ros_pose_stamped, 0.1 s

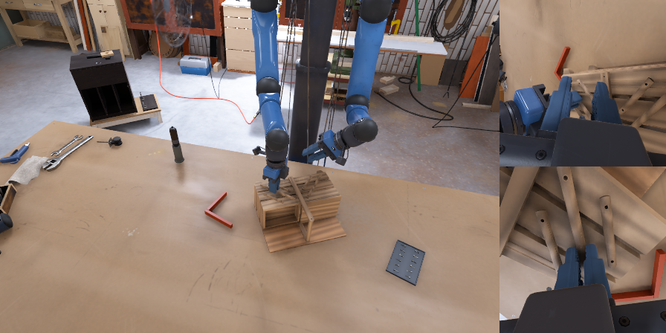R 624 -32 143, 0 -1 -100, 96 -28 0, 9. L 518 71 240, -4 -75 -66, -4 67 -75, 26. Base. Camera 1397 104 948, -72 -21 -67, -27 96 -1
right_pose: {position: {x: 0.6238, y: -0.0321, z: 0.1435}, orientation: {x: 0.799, y: 0.602, z: -0.003, w: 0.001}}
right_gripper: {position: 0.0090}
left_pose: {position: {x: 0.5182, y: 0.0713, z: 0.2396}, orientation: {x: 0.013, y: -0.912, z: 0.409, w: 0.026}}
left_gripper: {position: 0.0256}
base: {forward: 0.0000, left: 0.0000, turn_left: 0.000}

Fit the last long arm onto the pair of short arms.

right_pose: {position: {x: 0.6239, y: -0.0319, z: 0.1366}, orientation: {x: 0.799, y: 0.602, z: -0.003, w: 0.001}}
right_gripper: {position: 0.0068}
left_pose: {position: {x: 0.5184, y: 0.0712, z: 0.2395}, orientation: {x: 0.013, y: -0.912, z: 0.409, w: 0.026}}
base: {forward: 0.0000, left: 0.0001, turn_left: 0.000}
